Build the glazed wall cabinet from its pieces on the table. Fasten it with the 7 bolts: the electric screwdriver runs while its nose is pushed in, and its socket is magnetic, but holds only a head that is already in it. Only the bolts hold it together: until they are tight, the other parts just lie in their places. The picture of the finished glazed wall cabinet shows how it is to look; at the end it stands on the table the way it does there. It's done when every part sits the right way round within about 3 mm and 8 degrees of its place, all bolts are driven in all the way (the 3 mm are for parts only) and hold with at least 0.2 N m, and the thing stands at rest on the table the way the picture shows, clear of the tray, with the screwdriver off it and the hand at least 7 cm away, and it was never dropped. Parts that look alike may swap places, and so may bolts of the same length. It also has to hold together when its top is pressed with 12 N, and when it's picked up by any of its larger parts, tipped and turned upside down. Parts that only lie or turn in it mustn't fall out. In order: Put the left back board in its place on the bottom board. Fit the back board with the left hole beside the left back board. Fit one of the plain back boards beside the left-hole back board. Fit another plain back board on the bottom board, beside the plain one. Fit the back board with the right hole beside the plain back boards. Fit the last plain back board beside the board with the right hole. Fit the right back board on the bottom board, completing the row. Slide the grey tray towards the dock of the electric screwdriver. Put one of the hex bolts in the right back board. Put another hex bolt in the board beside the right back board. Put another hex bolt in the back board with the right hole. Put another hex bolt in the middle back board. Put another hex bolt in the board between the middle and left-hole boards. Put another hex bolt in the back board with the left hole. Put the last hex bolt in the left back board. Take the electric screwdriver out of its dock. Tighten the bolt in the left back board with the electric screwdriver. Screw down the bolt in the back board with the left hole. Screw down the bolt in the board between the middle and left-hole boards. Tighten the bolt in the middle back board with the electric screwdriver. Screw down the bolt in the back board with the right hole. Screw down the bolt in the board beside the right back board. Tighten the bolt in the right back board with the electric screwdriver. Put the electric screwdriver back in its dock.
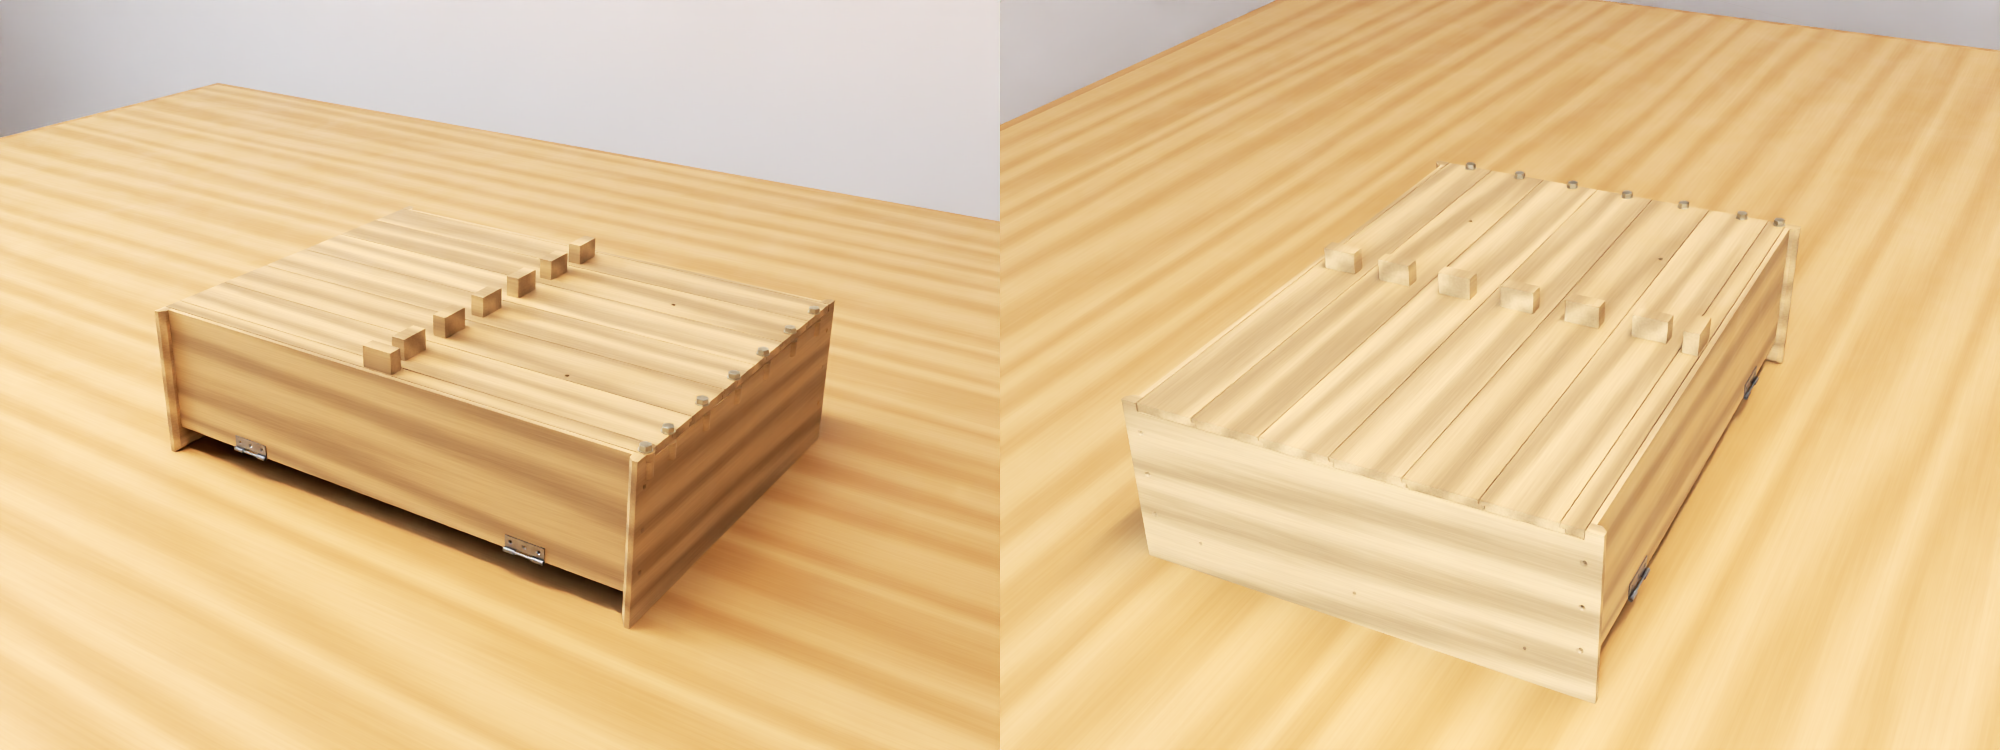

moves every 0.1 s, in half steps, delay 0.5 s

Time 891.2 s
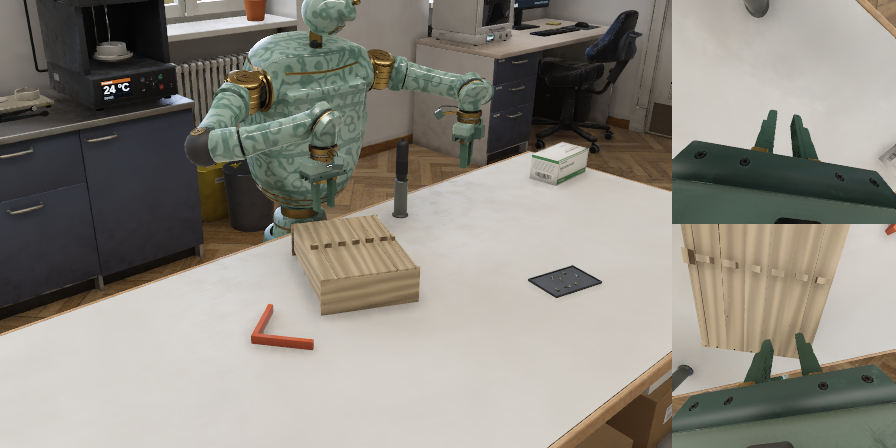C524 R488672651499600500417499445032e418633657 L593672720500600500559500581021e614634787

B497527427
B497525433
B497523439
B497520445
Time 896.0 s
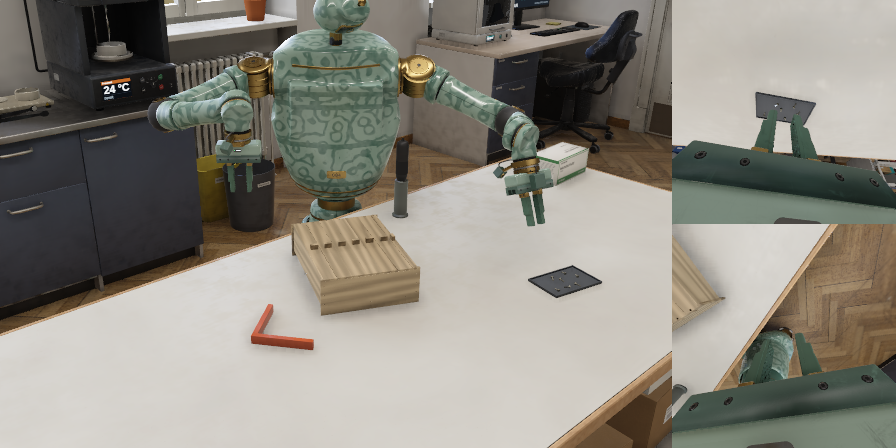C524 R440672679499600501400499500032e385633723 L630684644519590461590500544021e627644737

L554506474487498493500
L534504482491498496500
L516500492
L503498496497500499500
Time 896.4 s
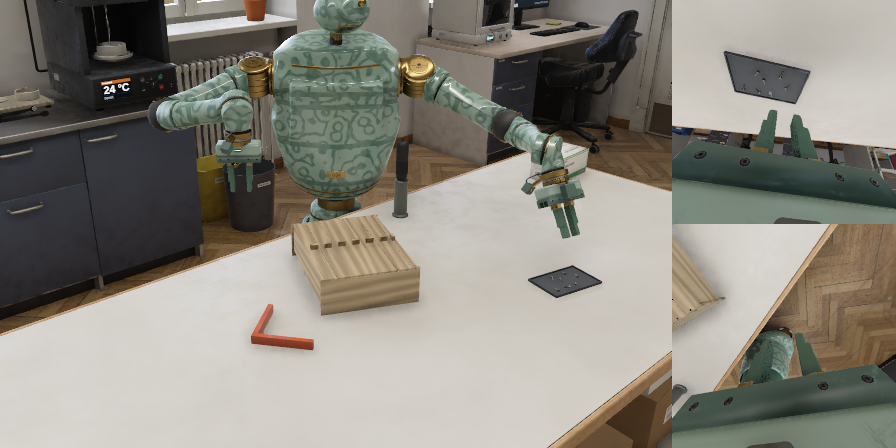C524 R440672679499600501400499500032e385633723 L646686635525584452589500546021e625645734

hold
hold
hold
hold
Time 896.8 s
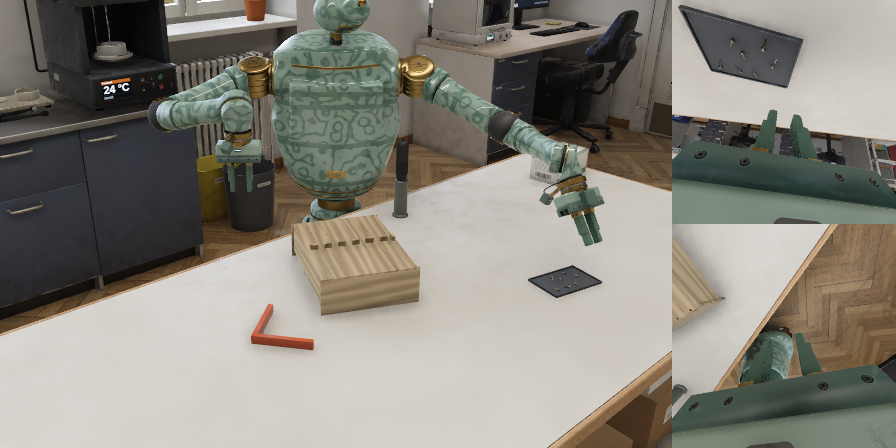C524 R440672679499600501400499500032e385633723 L657688630529580446588500548021e621645729

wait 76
L500498500e508486503
Le513474504
Le513470504
Le511472503
Le510472502
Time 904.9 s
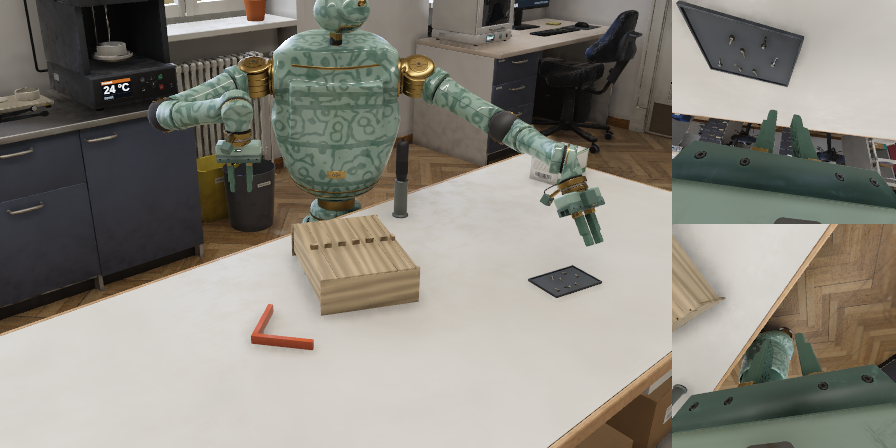C524 R440672679499600501400499500032e385633723 L657688629529579446588500547021e621645729

Le509472500
Le506474499
Le504474500
Le504474498
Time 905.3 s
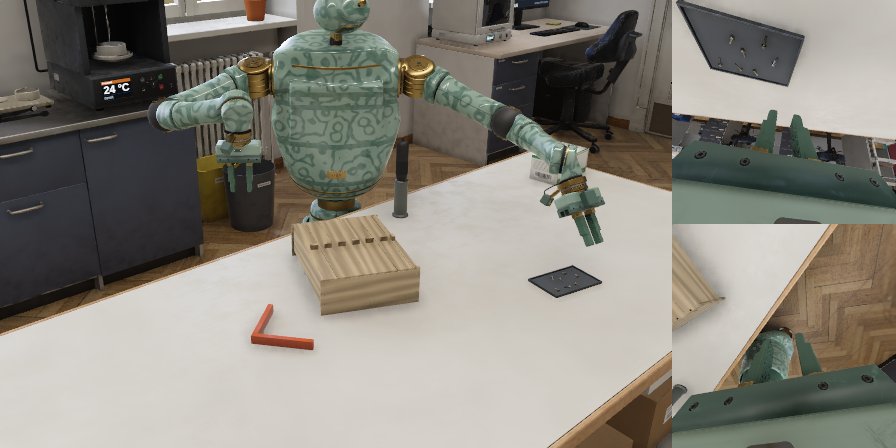C524 R440672679499600501400499500032e385633723 L657688629529579446588500547021e624639729

hold
hold
hold
hold
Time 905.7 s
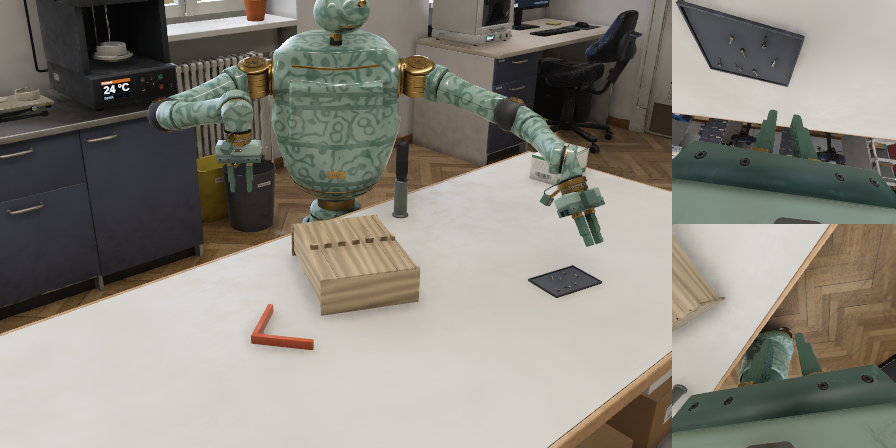C524 R440672679499600501400499500032e385633723 L657688629529579446588500547021e625635729

hold
hold
hold
hold
hold
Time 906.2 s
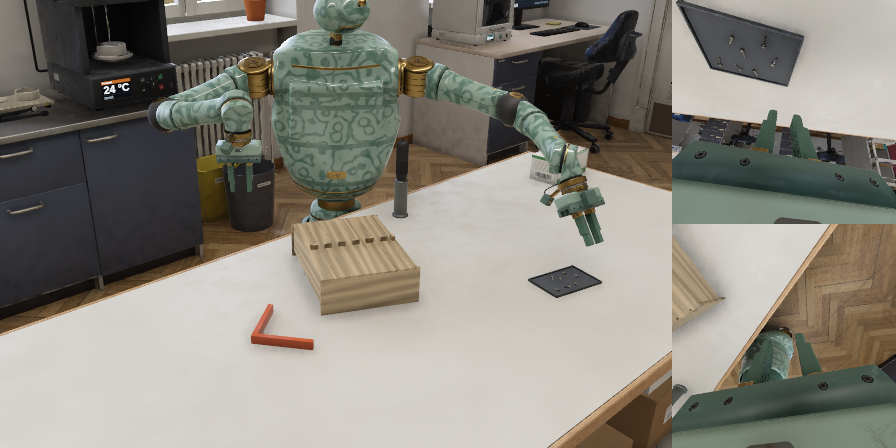C524 R440672679499600501400499500032e385633723 L657688629529579446588500547021e625632729

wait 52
L501498502500500500503
L501508502
L501524502500500500496
L499540503
L502550504
L502552504
L500552504
L497544504
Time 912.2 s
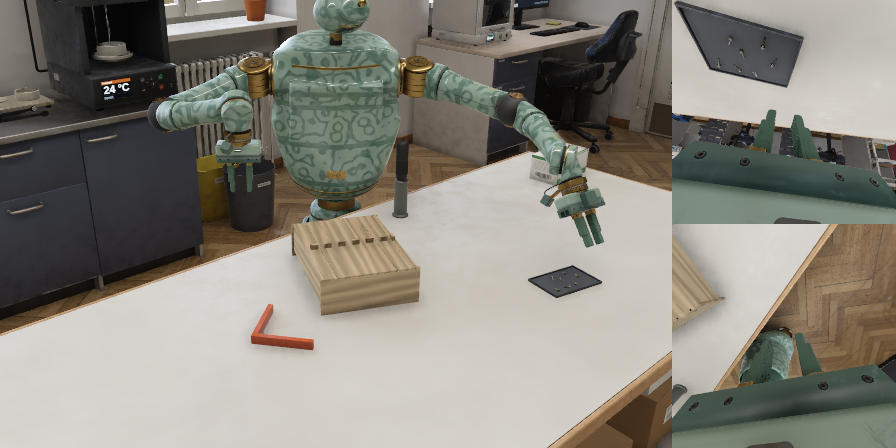C524 R440672679499600501400499500032e385633723 L657689629529579446588500547024e625632728

L496534502
L499524503500498500503
L501516502
L500510500500500500496
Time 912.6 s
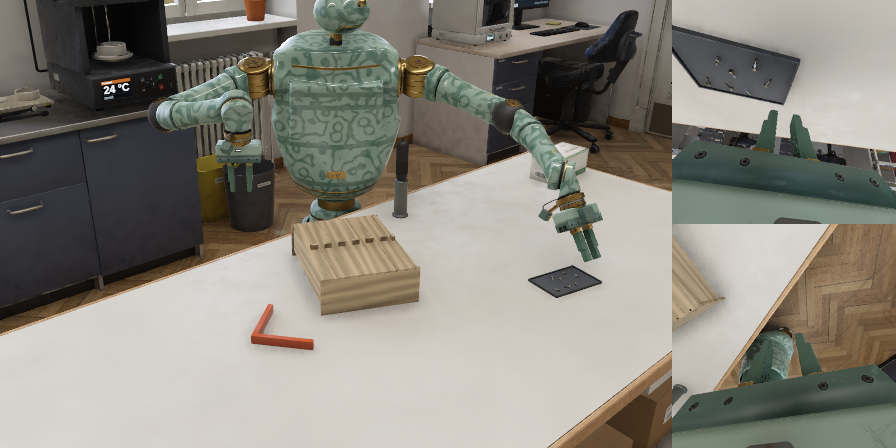C524 R440672679499600501400499500032e385633723 L657700630529579446588500547019e623637727

L502506499
L500504500
hold
hold
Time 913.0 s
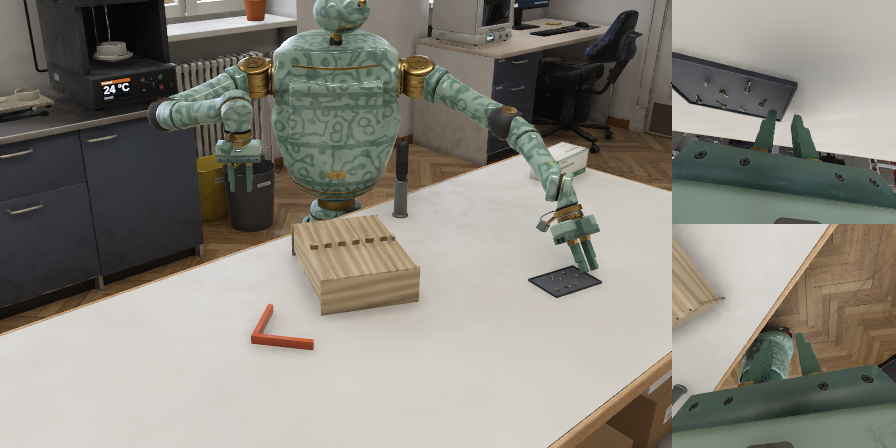C524 R440672679499600501400499500032e385633723 L657708630529579446588501548022e620641725

hold
hold
hold
hold
hold
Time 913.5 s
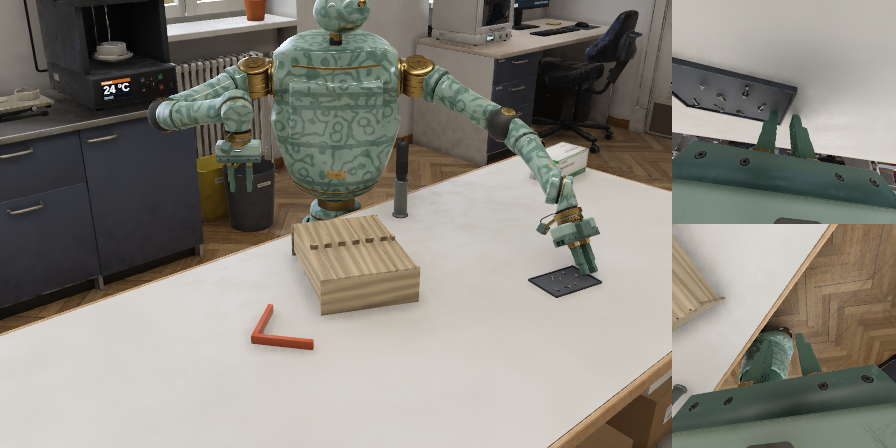C524 R440672679499600501400499500032e385633723 L657708630529579446588501548018e619642724

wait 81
L500500500500500500482
hold
hold
hold
hold
L498500505500496500500
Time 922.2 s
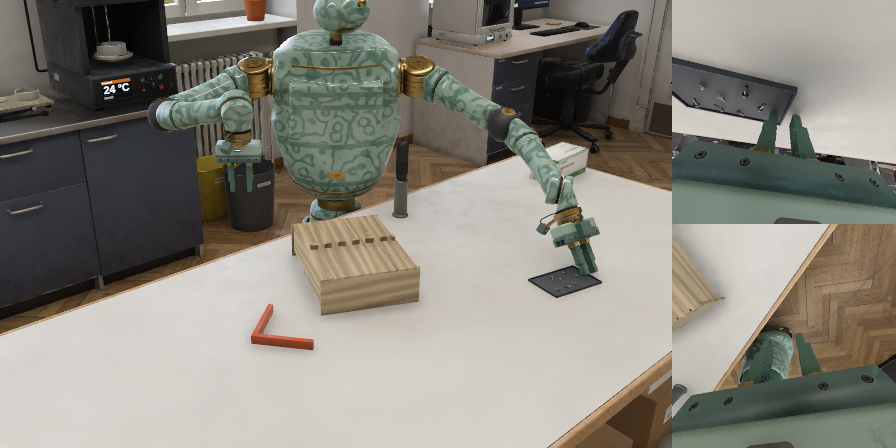C524 R440672679499600501400499500032e385633723 L657708630529579446588501548010e619642724

L496500513500490500500
L491500525501482502500e521484518
L487500536501474502500
L485500540502468499500
L485498540503470501500
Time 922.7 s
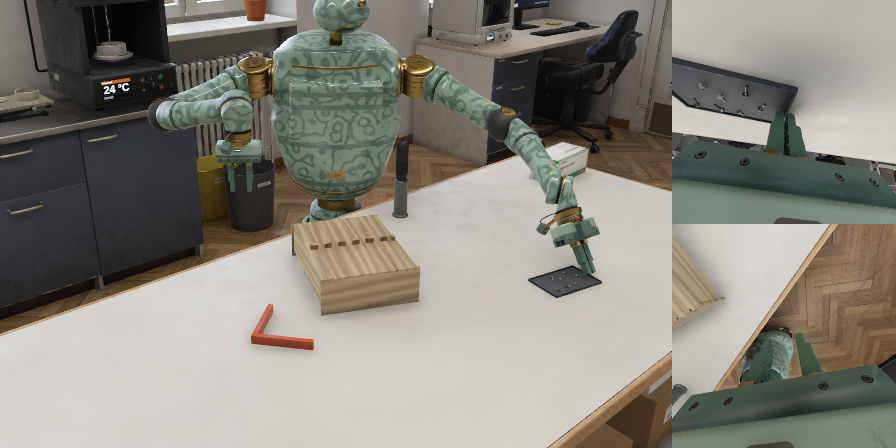C524 R440672679499600501400499500032e385633723 L657708630529579446588501548003e619641725

L488498533501474502500
L492498529501480502500
L494498528500480500500
L492500531500476500500
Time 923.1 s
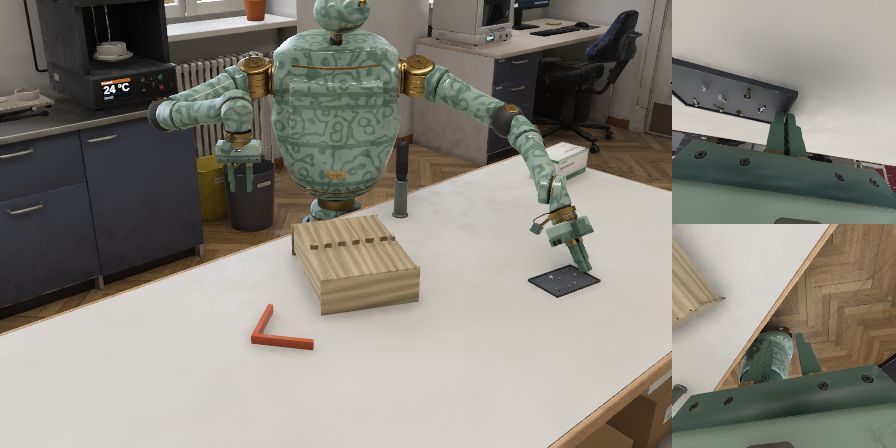C524 R440672679499600501400499500032e385633723 L655708634537579450580501560004e624639729

L491502534502476499500
L493504533504478500500
L496508531504478500500
L492508529503480501500
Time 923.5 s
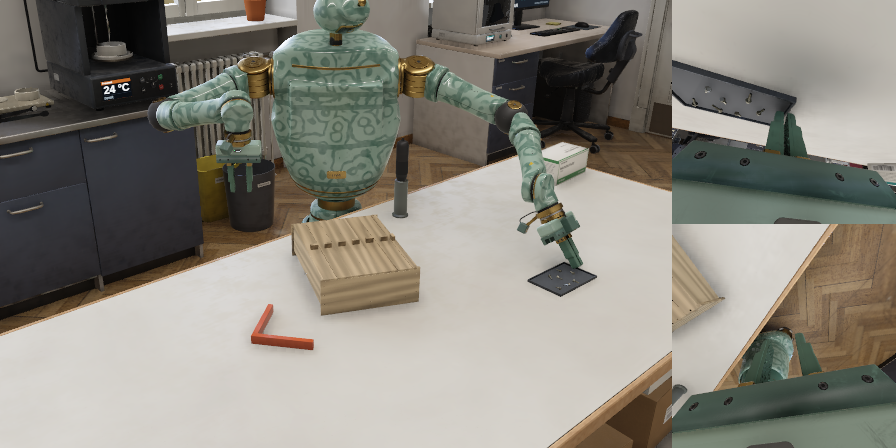C524 R440672679499600501400499500032e385633723 L652708640543579456570501571004e626638731

L487506532503480501500
L503498494500506500500
hold
hold
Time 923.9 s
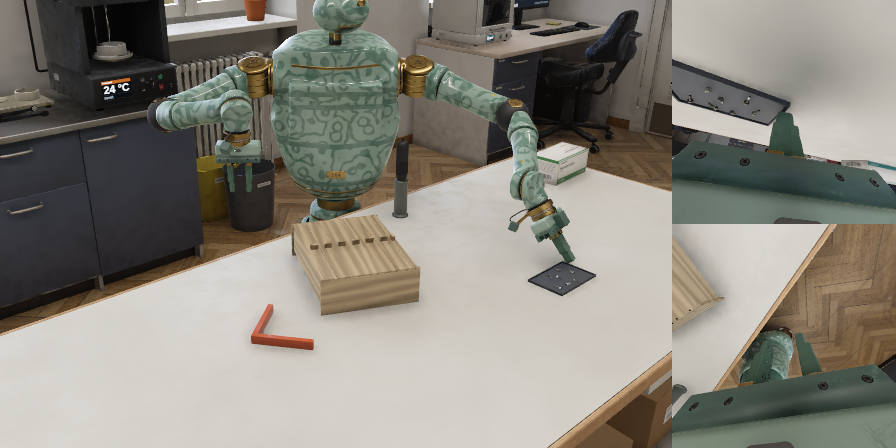C524 R440672679499600501400499500032e385633723 L650708646550578464557502582000e627638733

hold
hold
hold
hold
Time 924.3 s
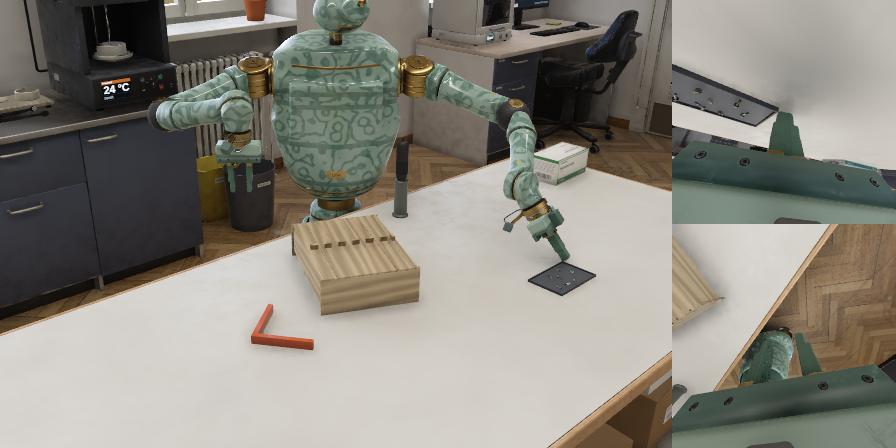C524 R440672680499600501400499500032e385633723 L650707647552578465553502585000e627638733

hold
hold
hold
hold
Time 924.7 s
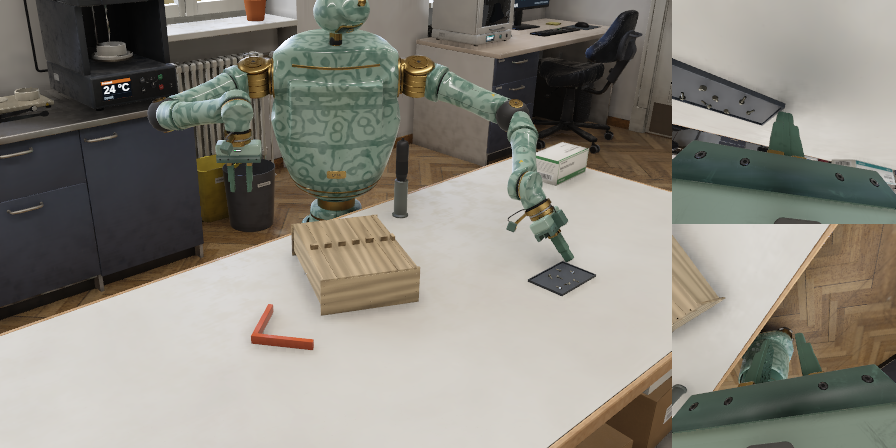C524 R440672679499600501400499500032e385633723 L650707646552578465554502584000e627638733

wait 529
L499492503
L498478501
L500470500498494501500
L499474498494486505500
L499486498491478509500
L500496500489472510500
L500498500488470511500
L498500501486470512500
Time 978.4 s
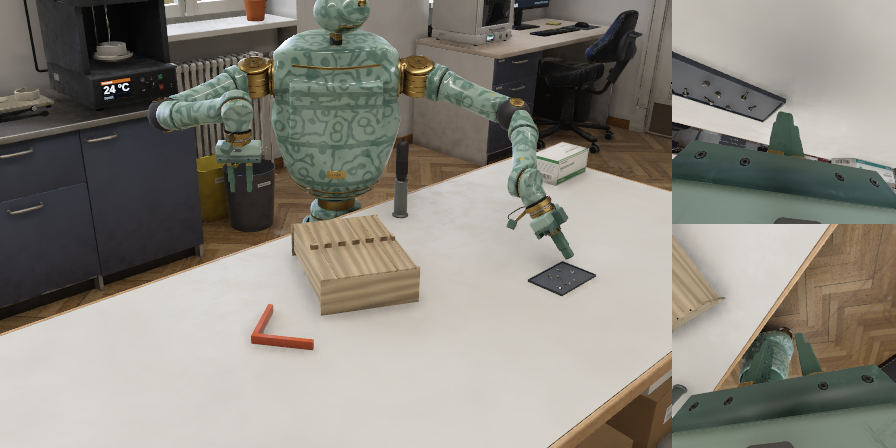C524 R440672679499600501400499500032e385633723 L649705647552578465554502584000e627637733

L499500503486468512500
L498500501486468512500
L497500499486468512500
L498500501486468512500
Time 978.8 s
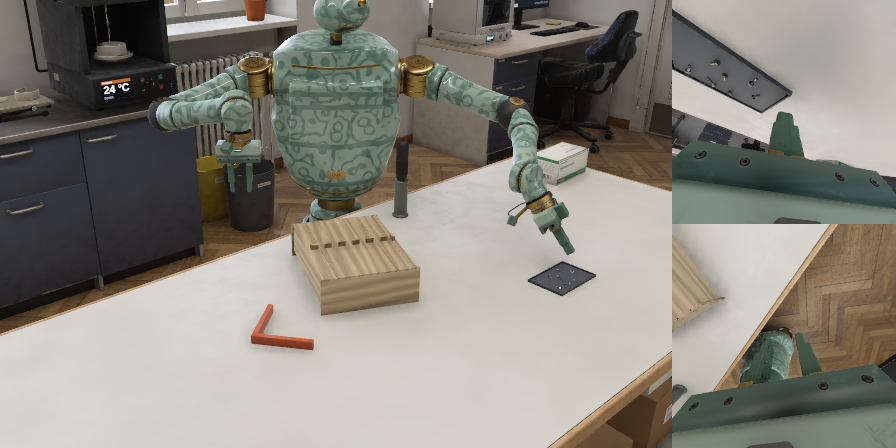C524 R440672679499600501400499500032e385633723 L649702646552579469538511592000e627636732

L498500501487468514500
L498500501487468514500
L498498501486468512500
L497500499486470512500
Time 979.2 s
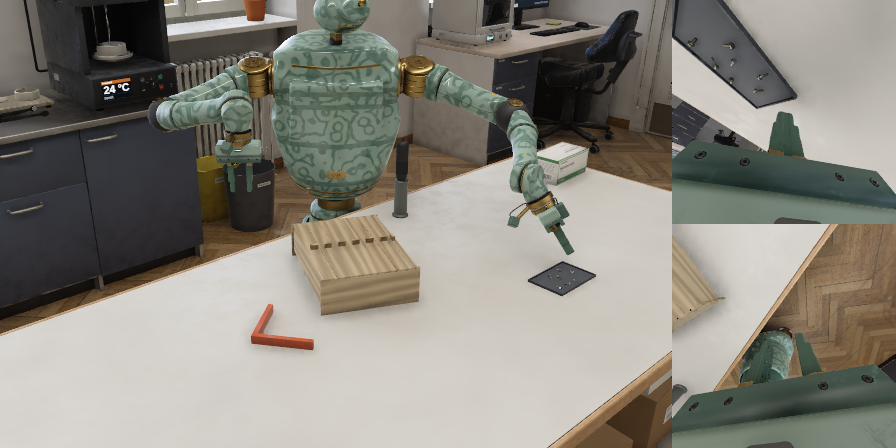C524 R440672679499600501400499500032e385633723 L649703646552581473511525596000e625637730

L497500499486470512500
L497500499488468511500
L499500498488468511500
L497500499486468512500e495494491
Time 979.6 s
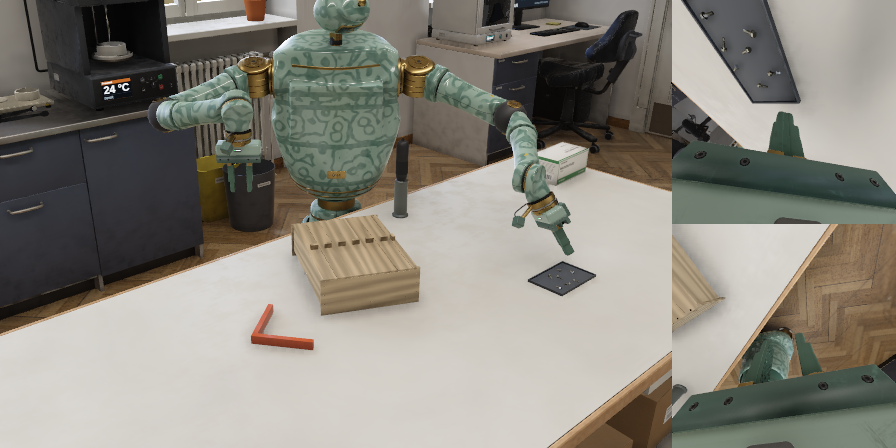C524 R440672679499600501400499500032e385633723 L649703646550584477485534593000e624638729

L497500499486468512500
L497498499487468514500
L496500500487470514500
L498500501486470512500
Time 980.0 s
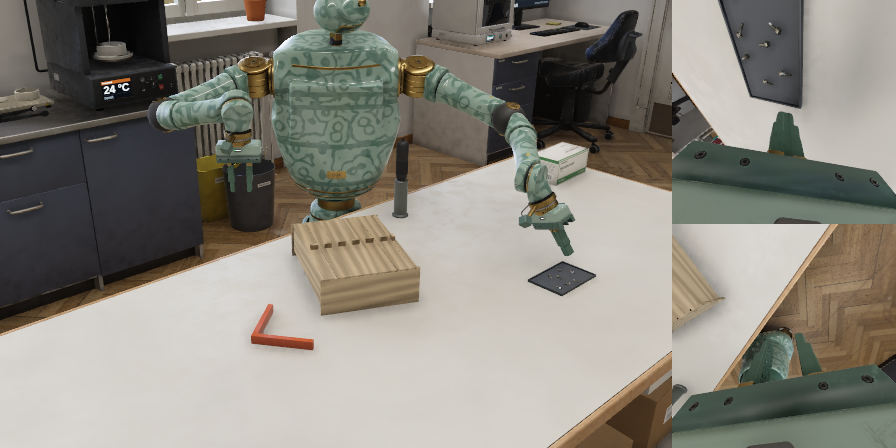C524 R440672679499600501400499500032e385633723 L648703646547586480461541583000e622639727

L498500501486468512500
L497500499486468512500
L497500499486468512500
L496498497486468512500
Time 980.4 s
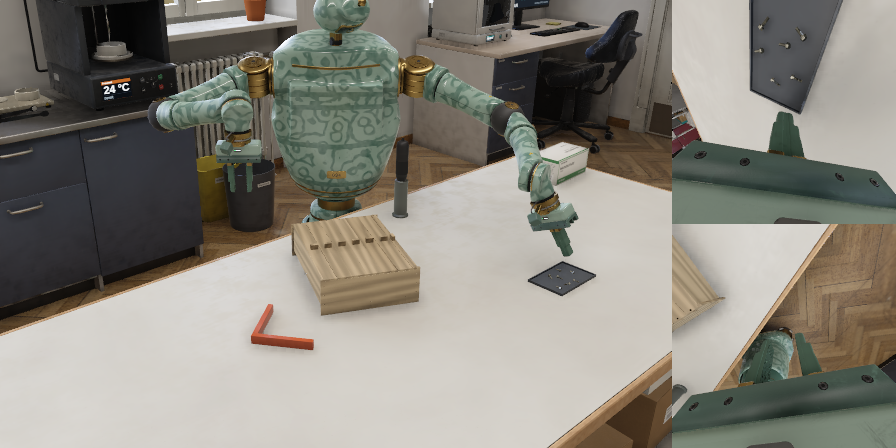C524 R440672679499600501400499500032e385633723 L648703645544588482442543569000e622638726

L497500499487470514500
L497500499487470514500
L499500498486468512500
L496500497486468512500
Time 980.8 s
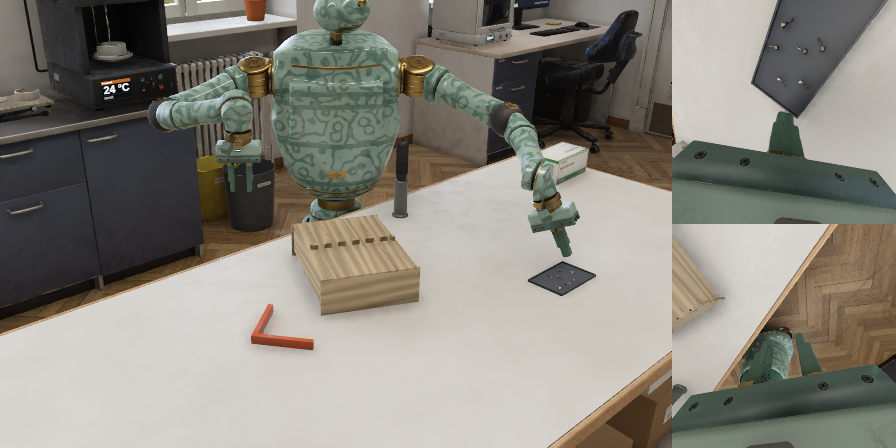C524 R440672679499600501400499500032e385633723 L647703645540590482424543548000e621638726

L496500497486468512500
L497498499486468512500
L497498499486470512500
L499500498487470514500
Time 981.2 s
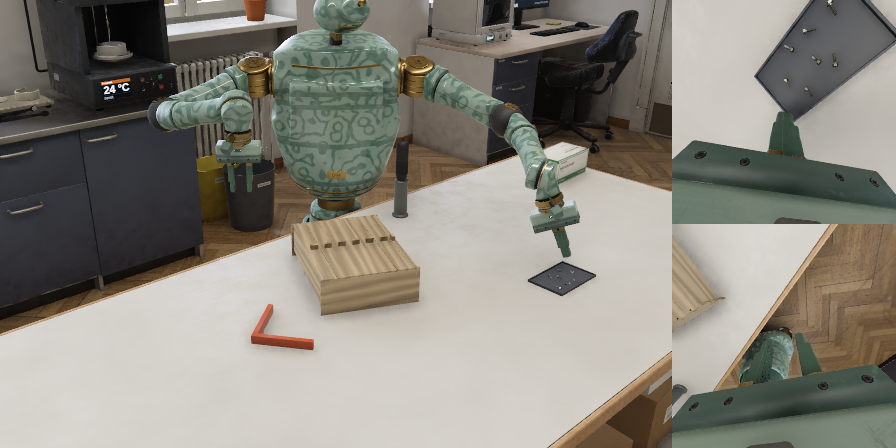C524 R440672679499600501400499500032e385633723 L647704644535592482410539521000e621639725

L499500498487468514500
L496500497486468512500
L496500497486470512500
L496500497486470512500
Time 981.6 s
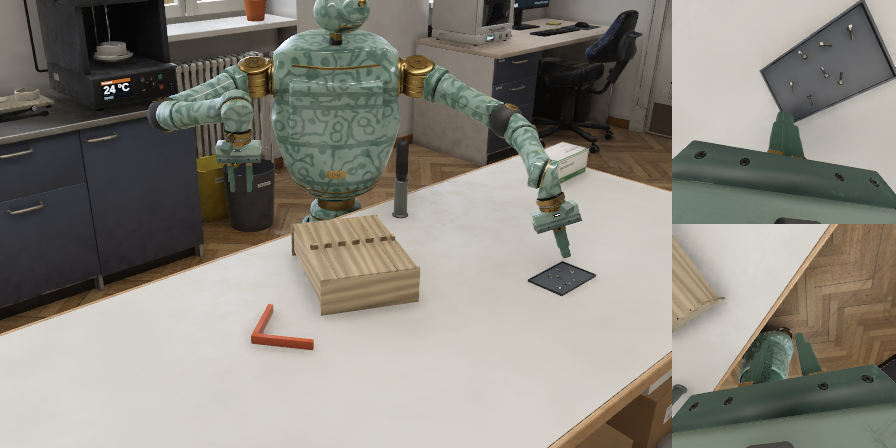C524 R440672679499600501400499500032e385633723 L646704644532593481405532499000e621639725

L497498499486468512500
L497498499486468512500
L499500498489470513500
L498500496489472513500e503494501
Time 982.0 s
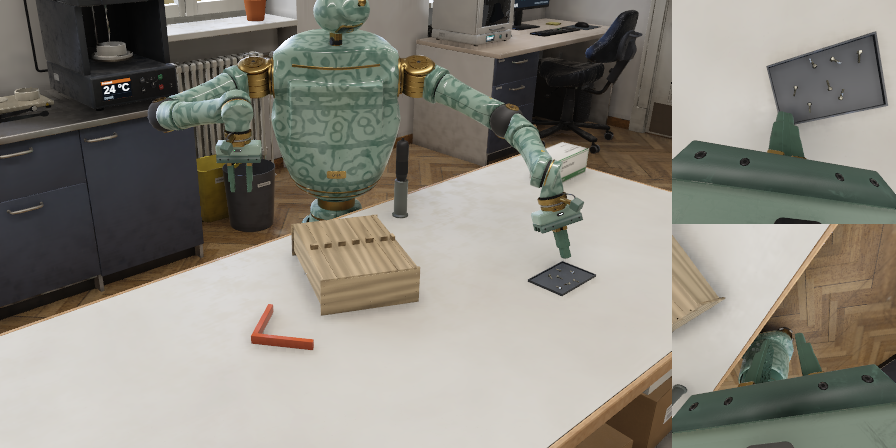C524 R440672679499600501400499500032e385633723 L646704643528594478406522474000e621639726

L498502496489476510500
L499506498492482506500
L498512501495488503500
L498516501
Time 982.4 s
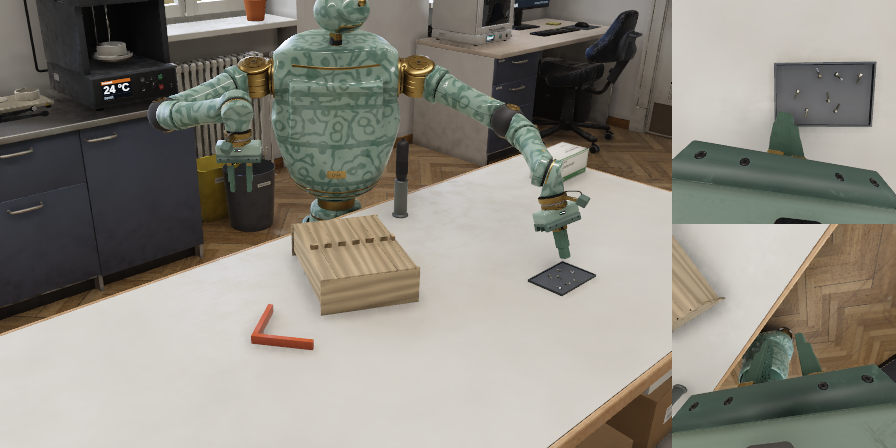C524 R440672679499600501400499500032e385633723 L645704643525594475414510451000e622640727

L501516502
L500512500
L500508500
L500506500
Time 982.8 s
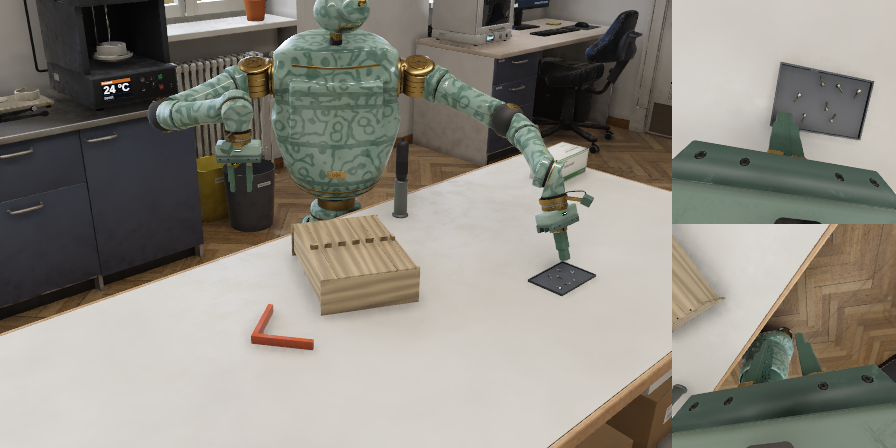C524 R440672679499600501400499500032e385633723 L645705642523593473422500437000e622639728

L501504502
hold
hold
hold
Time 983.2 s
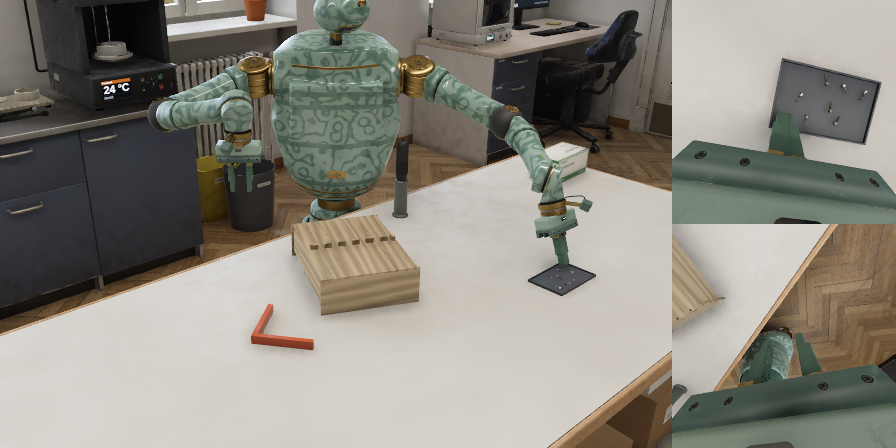C524 R440672679499600501400499500032e385633723 L645709642523593472423500436000e622641727

hold
hold
hold
hold
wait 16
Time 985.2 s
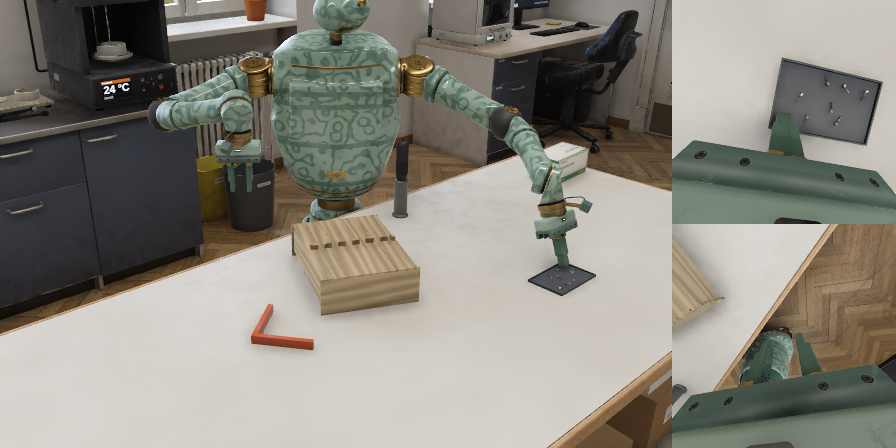C524 R440672679499600501400499500032e385633723 L645709642523593472423500436000e621641727

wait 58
L498502505501500502500
L496502513501502502500
L495502521503504501500
L493504526504504503500
L491504530504504503500
L490504532504504503500
L490506537506504503500
L491506539506506503500
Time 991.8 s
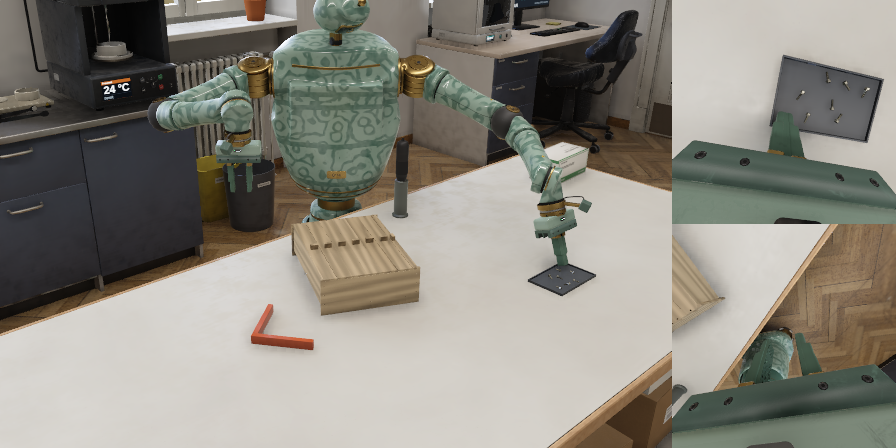C524 R440672679499600501400499500032e385633723 L645709643522593472423499437000e622641728

L490504537508506503500
L490504537508506503500
L488504538506506503500
L487502540506506503500
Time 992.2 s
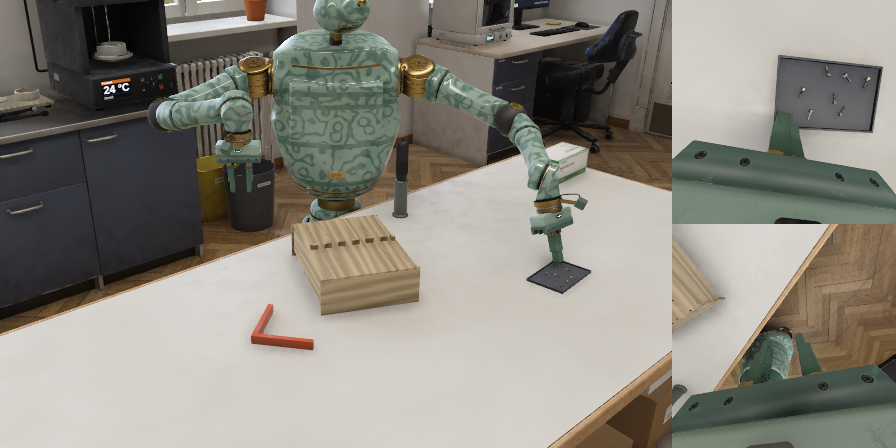C524 R440672679499600501400499500032e385633723 L643709648520594472421499439000e626640733

L486504541508508503500
L484504542508508503500
L483506541508506503500
L485506535506506503500
